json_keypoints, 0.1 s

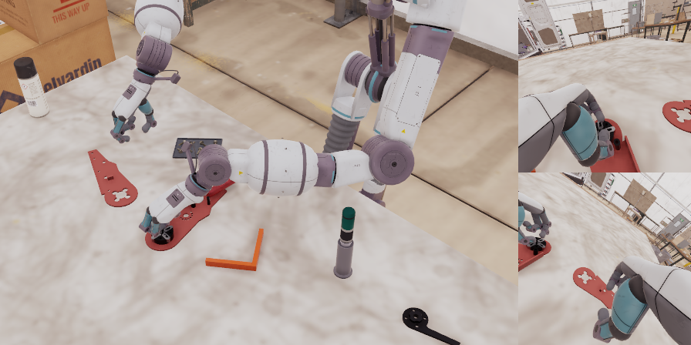R 619 -363 884, 0 0 -100, 100 -7 0, 26, tips 24 26 133, 25 91 135, 8 54 93. L 751 -95 802, 3 -37 -93, -100 -1 -3, 9, tips 25 -37 133, 26 -79 135, 9 -55 92. Base. Camera 1337 900 1970, -52 -54 -66, -70 71 -3
{"right": {"points": [619.1, -363.4, 1003.9, 595.6, -361.8, 884.0, 641.9, -364.9, 883.8], "thumb": [24.0, 25.7, 133.3], "index": [24.7, 90.6, 135.3], "middle": [8.3, 54.4, 92.8]}, "left": {"points": [748.3, -50.6, 913.4, 737.0, -95.3, 801.7, 765.8, -95.1, 802.4], "thumb": [24.6, -37.4, 133.1], "index": [26.1, -78.8, 135.4], "middle": [8.7, -54.6, 92.5]}, "base": [0.0, 0.0, 0.000]}

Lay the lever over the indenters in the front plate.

{"right": {"points": [619.2, -363.4, 1003.9, 595.8, -361.8, 884.0, 641.8, -364.9, 883.8], "thumb": [24.0, 25.5, 133.3], "index": [24.6, 90.1, 135.8], "middle": [8.0, 54.7, 93.1]}, "left": {"points": [748.3, -50.6, 918.4, 737.0, -95.3, 806.7, 765.8, -95.1, 807.4], "thumb": [24.5, -37.7, 133.0], "index": [26.0, -78.7, 135.3], "middle": [8.7, -54.8, 91.8]}, "base": [0.0, -0.1, 0.000]}
